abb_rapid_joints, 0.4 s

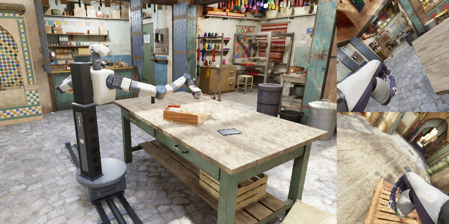R joints 63 50 -31 54 8 -102 77, 578 -674 134, -2 -11 -99, -15 -98 11, 0, tips 18 39 106, 19 52 108, 7 43 70, -10 41 62, -21 40 57. L joints -19 68 49 118 80 -62 2, 480 461 252, 42 -7 -91, -89 16 -42, 0, tips 17 -41 106, 20 -50 107, 7 -44 64, -11 -43 57, -21 -41 52. Torso joints 580. Base. Camera -1233 -1574 609, 80 53 -28, 56 -83 -1
T_ROB_R: MoveAbsJ [63.0,49.5,-31.5,54.3,8.1,-101.8,76.9], vmax, fine, tool0;
T_ROB_R: g_MoveTo 0.0;
T_ROB_R: Set_thumb [17.5,38.6,106.0];
T_ROB_R: Set_index [19.1,51.6,108.1];
T_ROB_R: Set_middle [6.7,43.1,70.5];
T_ROB_R: Set_ring [-9.8,41.0,62.4];
T_ROB_R: Set_little [-20.9,39.5,56.5];
T_ROB_L: MoveAbsJ [-19.3,67.8,49.3,118.1,80.1,-62.2,2.4], vmax, fine, tool0;
T_ROB_L: g_MoveTo 0.0;
T_ROB_L: Set_thumb [17.4,-40.7,106.1];
T_ROB_L: Set_index [19.8,-50.3,107.2];
T_ROB_L: Set_middle [6.7,-44.4,64.4];
T_ROB_L: Set_ring [-10.6,-42.7,57.0];
T_ROB_L: Set_little [-21.1,-41.2,52.4];
Set_torso [579.7];
Set_base [0.0,0.0,0.0];

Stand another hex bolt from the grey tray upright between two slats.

T_ROB_R: MoveAbsJ [57.7,51.9,-29.0,61.4,11.4,-103.5,77.6], vmax, fine, tool0;
T_ROB_R: Set_thumb [17.9,40.0,104.9];
T_ROB_R: Set_index [19.0,50.7,106.9];
T_ROB_R: Set_middle [6.6,43.1,71.0];
T_ROB_R: Set_ring [-9.8,41.1,62.6];
T_ROB_R: Set_little [-20.8,39.6,57.0];
T_ROB_L: MoveAbsJ [-19.3,67.8,49.4,118.2,80.1,-62.3,2.5], vmax, fine, tool0;
T_ROB_L: Set_thumb [18.4,-44.1,104.0];
T_ROB_L: Set_index [19.9,-47.3,105.0];
T_ROB_L: Set_middle [6.6,-44.4,64.8];
T_ROB_L: Set_ring [-10.2,-42.3,57.2];
T_ROB_L: Set_little [-20.6,-40.3,53.2];
